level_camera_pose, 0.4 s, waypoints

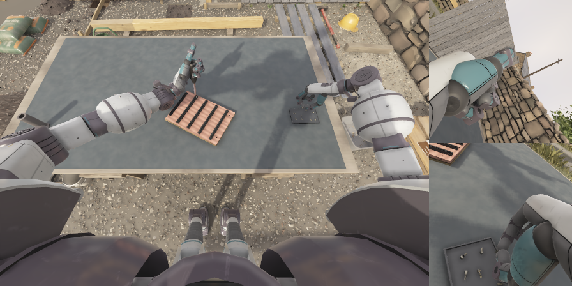R 471 684 487, -15 98 -16, -76 -1 65, 0, tips 24 50 133, 28 66 135, 9 56 79. L -26 491 552, 97 -25 -6, -5 8 -100, 0, tips 87 -116 98, 31 -49 86, 7 -43 73. Base. Head 0 68. Camera 724, 0 93 38, 100 0 0
R618671372485598484424499565000t500500500i500500500m500500500 L494623388597475494495508400000t500500500i500500500m500500500 B500500500 E500500

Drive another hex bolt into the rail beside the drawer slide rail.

R599666374475590465430508571000t501504498i500497498m500499501 L495614387593467486488508401000t497498500i500499496m500497496
